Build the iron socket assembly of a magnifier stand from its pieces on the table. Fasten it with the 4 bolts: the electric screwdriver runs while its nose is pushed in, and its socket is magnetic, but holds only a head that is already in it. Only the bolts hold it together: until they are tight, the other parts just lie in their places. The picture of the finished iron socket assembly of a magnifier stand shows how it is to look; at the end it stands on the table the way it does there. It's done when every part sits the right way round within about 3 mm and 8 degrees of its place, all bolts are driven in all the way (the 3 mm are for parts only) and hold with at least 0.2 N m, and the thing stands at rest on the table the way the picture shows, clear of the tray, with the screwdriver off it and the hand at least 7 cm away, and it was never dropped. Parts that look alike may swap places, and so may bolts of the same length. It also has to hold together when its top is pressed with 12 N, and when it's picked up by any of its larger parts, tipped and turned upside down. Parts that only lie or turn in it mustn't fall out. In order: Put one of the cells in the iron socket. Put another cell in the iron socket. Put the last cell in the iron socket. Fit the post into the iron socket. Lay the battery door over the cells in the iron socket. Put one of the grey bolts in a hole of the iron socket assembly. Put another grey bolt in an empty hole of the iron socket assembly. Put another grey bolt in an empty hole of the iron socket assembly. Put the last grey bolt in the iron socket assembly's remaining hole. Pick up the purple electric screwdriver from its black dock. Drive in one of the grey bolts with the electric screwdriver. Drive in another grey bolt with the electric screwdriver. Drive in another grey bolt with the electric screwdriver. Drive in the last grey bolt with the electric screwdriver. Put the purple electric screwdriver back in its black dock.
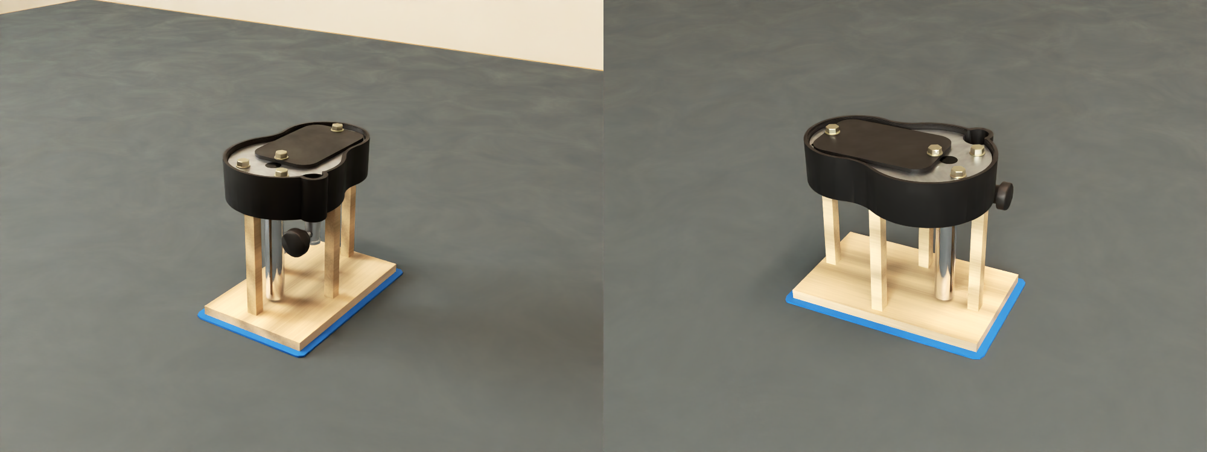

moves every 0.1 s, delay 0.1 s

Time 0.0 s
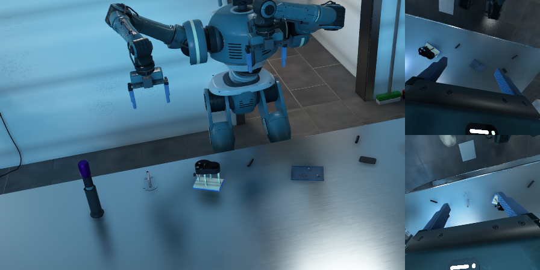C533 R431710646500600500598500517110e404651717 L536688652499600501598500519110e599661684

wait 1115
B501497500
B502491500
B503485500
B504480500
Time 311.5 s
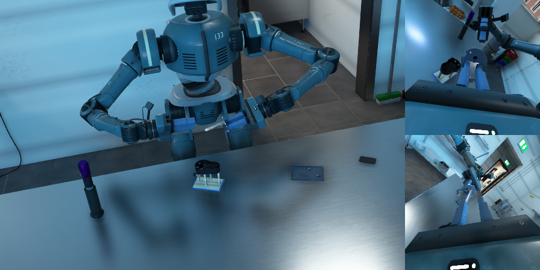C533 R467719619598507519516415449026e371725668 L496727623407534485474471592014e596702687

R447523513493500542500 L481507485487514459500e451436460
R445525513493500543500 L481507485489517460500
R443524513493500543500 L482506486492519460500
R442521512492500542500 L482505486495521461500
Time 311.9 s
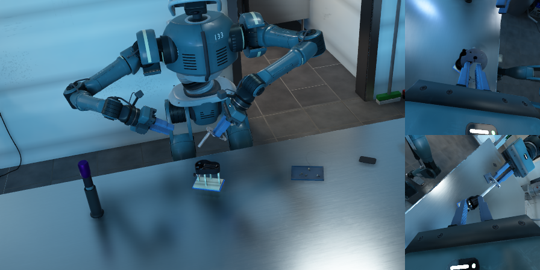C533 R444727624577562514562434458026e359707674 L488730616441580490488503599014e576676670

R442519511493500541500 L483504487498522463500
R446517510494500538500 L485507491501520468500
R456513507495499531500 L489514495502513479500
R468509506496499524500 L494518498501507490500
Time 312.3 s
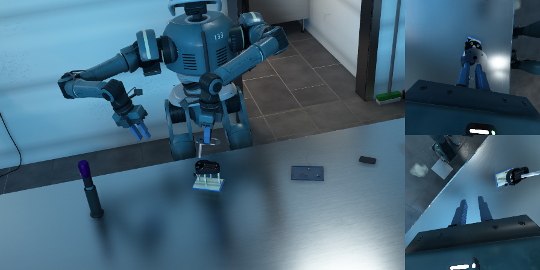C533 R419734628527596505590477462026e355699678 L480732611490599498522504597014e541668660

R480505504497499516500 L498517499
R489503503499499509500 L498511500500501499500
R495502502500500504500 L499505501
R499501500500500501500
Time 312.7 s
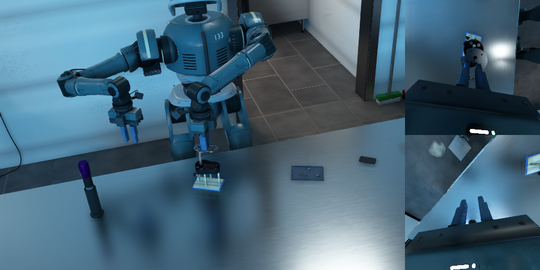C533 R409737630501600500593499463026e355699678 L478739610500600500529500596014e533672659

hold
R501500500
hold
hold
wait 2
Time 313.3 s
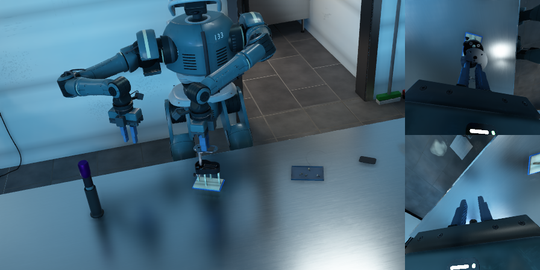C533 R409737630501600500593500463026e355699678 L478739610500600500529500596014e533672659

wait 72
L499503499
L499506499501501500500
L499508499
L499508500
L500505500
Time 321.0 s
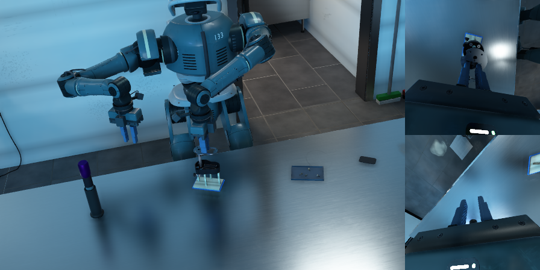C533 R409737630501600500593500463026e355699678 L478741610500600501530499596014e532674659

hold
hold
L500500500
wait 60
L500501500
L500502500
